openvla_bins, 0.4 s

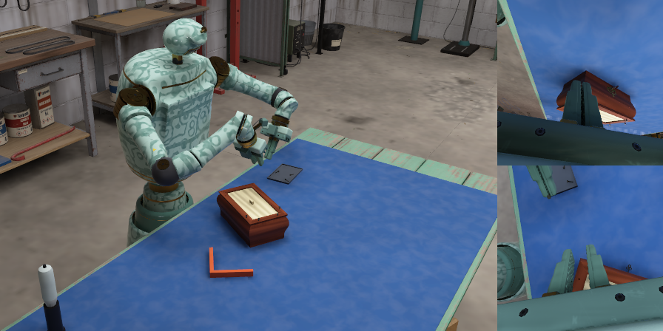R 32 -16 2017, 28 57 77, 83 26 -49, 18. L 75 -37 2150, -32 95 -3, 82 27 -51, 2. Base. Camera 1087, 2 -89 -45

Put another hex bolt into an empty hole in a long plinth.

124 126 151 139 130 122 42 104 148 84 99 115 147 0 128 128 128
